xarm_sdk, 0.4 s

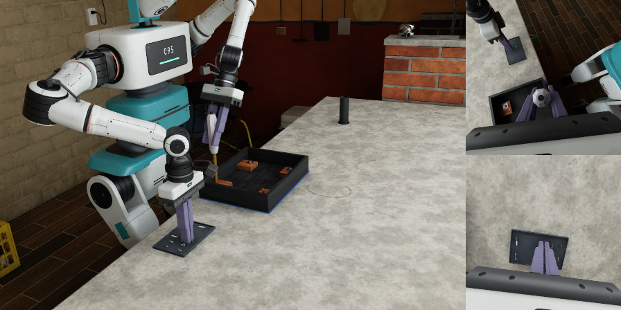R 427 -361 16, 0 0 -100, 1 -100 0, 2. L 332 -77 165, -9 -43 -90, -98 21 0, 28. Base. Camera 1050 -1151 637, -48 80 -38, 87 49 -5
right.set_servo_cartesian([427.5, -361.3, 16.3, 180.0, -0.1, 0.5])
right.set_gripper_position(12)
left.set_servo_cartesian([332.2, -77.4, 165.0, -179.9, -25.8, -102.1])
left.set_gripper_position(186)
base.move(0.0, 0.0, 0.0)

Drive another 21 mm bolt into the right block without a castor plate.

right.set_servo_cartesian([428.3, -356.7, 34.6, 182.2, -0.7, 2.9])
right.set_gripper_position(0)
left.set_servo_cartesian([332.2, -77.7, 160.7, -179.7, -25.8, -102.3])
left.set_gripper_position(0)
base.move(0.0, -0.1, 0.0)
